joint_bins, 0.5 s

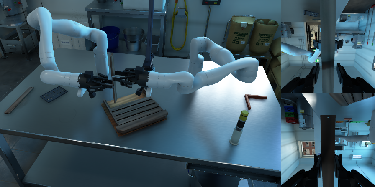R joints -30 59 -35 93 -64 72 -40, 561 -101 278, 0 100 0, -100 0 0, 30. L joints -28 83 -86 92 -16 27 100, 561 -53 329, 0 -100 1, 100 0 0, 44. Camera 1415 218 914, -78 -15 -61, -19 98 0

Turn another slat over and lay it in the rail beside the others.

128 128 128 128 128 128 128 62 129 128 128 127 128 128 128 79
